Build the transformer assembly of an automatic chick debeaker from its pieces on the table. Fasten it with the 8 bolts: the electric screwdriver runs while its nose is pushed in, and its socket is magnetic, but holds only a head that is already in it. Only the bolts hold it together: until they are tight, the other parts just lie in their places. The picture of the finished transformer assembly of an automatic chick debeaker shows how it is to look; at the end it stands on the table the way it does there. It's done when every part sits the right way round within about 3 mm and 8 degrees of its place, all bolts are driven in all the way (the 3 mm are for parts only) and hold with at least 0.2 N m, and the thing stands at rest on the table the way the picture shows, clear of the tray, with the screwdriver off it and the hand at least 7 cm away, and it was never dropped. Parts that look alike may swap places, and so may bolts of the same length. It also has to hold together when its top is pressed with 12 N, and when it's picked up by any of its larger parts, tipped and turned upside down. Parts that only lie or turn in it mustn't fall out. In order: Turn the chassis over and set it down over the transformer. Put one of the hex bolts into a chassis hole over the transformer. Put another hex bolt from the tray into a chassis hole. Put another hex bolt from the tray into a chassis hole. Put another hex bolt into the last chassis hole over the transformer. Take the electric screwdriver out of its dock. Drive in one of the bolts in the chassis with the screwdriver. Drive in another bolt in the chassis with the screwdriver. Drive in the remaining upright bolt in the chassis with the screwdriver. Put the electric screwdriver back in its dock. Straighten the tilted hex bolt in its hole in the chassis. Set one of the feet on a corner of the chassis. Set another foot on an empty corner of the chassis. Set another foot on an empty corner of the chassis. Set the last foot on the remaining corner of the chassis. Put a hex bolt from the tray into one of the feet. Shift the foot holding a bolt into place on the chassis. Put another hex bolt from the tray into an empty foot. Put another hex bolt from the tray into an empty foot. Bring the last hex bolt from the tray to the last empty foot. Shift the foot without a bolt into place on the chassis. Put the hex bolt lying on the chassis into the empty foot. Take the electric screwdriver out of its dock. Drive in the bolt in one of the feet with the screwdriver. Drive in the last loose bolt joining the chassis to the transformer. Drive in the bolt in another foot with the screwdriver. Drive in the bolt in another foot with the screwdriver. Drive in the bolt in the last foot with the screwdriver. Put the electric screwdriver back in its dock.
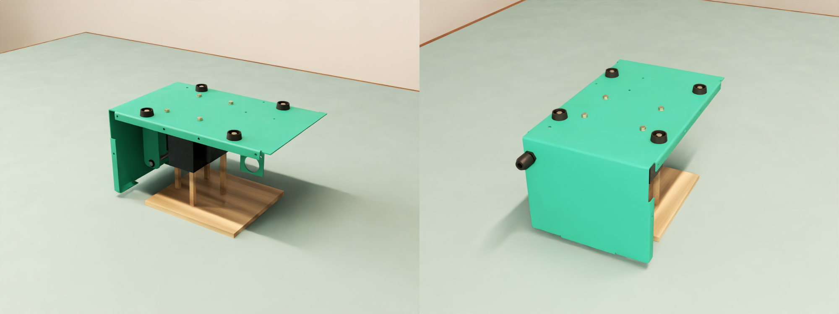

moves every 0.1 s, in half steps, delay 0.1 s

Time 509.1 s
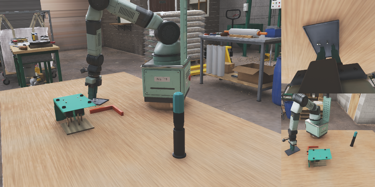C517 R423614616481598508459500409026e452480590

R500502500
hold
hold
hold
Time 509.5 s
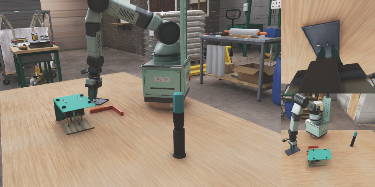C517 R423615616481598509459500409023e451482588

hold
hold
R500500500500500500503
hold
Re500496514
R500500500500500500497
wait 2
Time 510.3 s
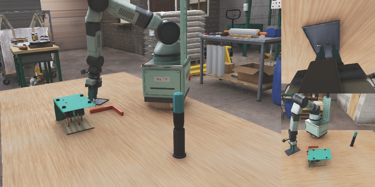C517 R423615616481598509459500409025e451481590

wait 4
R500500500500500500503
hold
hold
R500500500500500500497
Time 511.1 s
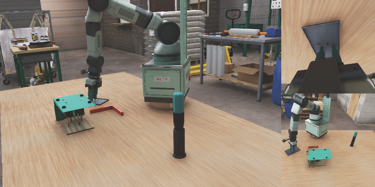C517 R423615616481598509459500409026e451481590

hold
hold
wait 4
R500500500500500500503
hold
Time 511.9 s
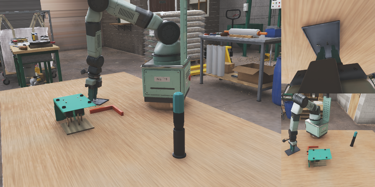C517 R423615616481598509459500409023e451481590

hold
R500500500500500500497
hold
hold
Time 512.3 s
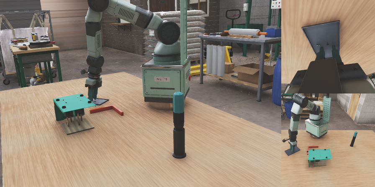C517 R423615616481598509459500409026e451481590

R500500500500500500496
hold
R500502500500500500496
R501504498
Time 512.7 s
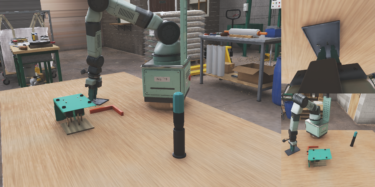C517 R423615616481598509459500409015e451481590

R501506498500500500497
R500508500
R500508500
R500508500
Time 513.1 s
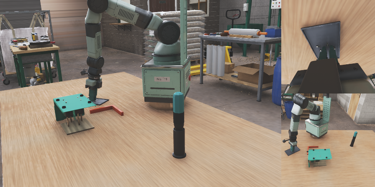C517 R424617616481598509459500409012e451483588

R500506500500500500497
hold
R500502500500500500497
hold
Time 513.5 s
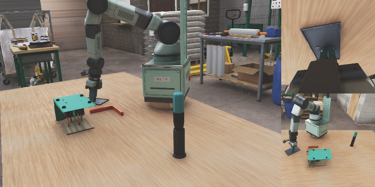C517 R424618616481598509459500409006e450484588

hold
hold
hold
hold
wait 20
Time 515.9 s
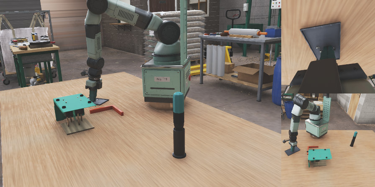C517 R424618616481598509459500409005e450484588

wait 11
R500500500
R500492500
R500480500
R498464499
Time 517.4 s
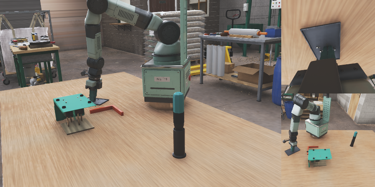C517 R424617616481598509459500409005e451483588

R498448496502500501500
R492430486503502507500
R484416473505506510500
R476414459508508514500
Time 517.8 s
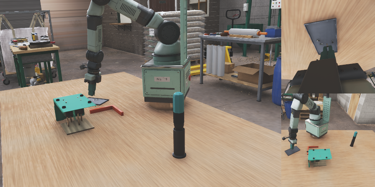C517 R423606614479597510459500409005e457472591

R472416447510510518500
R467424439512512522500
R464428433513512525500
R464438425515512526500
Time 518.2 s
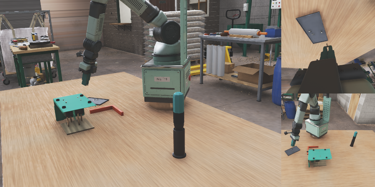C517 R417588604467593519452501412005e469461575

R466444419516514527500
R470456417518516528500
R472466409520514529500
R476476407522514528500
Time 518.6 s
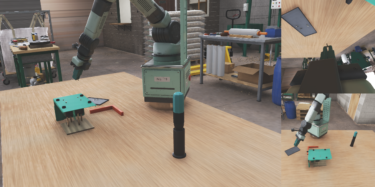C517 R410576587453582533443500418005e485465546

R481482403522514528500
R487486400523514527500
R494490404523516524500
R500494403523516524500
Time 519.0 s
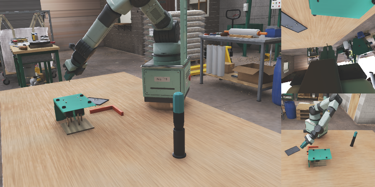C517 R406571566442564551434500425005e500480524

R504496403523514524500
R509494404524512522500
R513494404524514522500
R520492401525514520500
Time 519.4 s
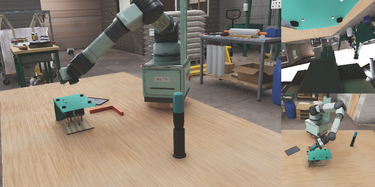C517 R406569544439543567426500433005e508497513

R524492406523514519500
R527496404525514520500
R528504407526514519500
R525524423522510514500
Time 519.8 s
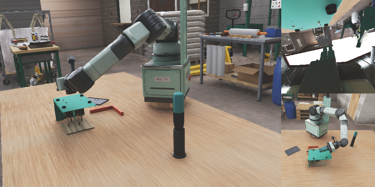C517 R412568523442520579419500441005e508515509

R518546445515508510500
R510554469510506506500
R502548489
R497534501
